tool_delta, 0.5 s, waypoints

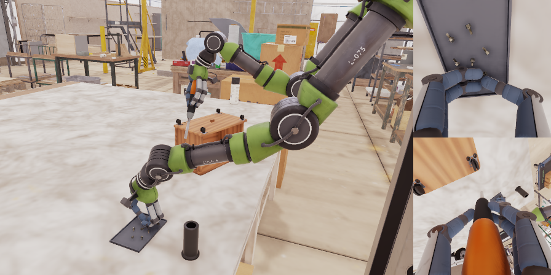R -42 271 1074, -16 88 -46, 58 -29 -76, 19, tips 0 -19 145, 12 18 146, -12 17 147. L -162 563 742, 0 100 0, -82 0 57, 0, tips 0 7 126, 12 -8 128, -12 -7 129. Base. Camera 565, 1 35 94, 100 -4 0

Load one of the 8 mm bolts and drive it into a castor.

R500500499500500500485t500520492i500482492m500484493 L500500503500500500501t500498500i500502500m500502500 B500500500
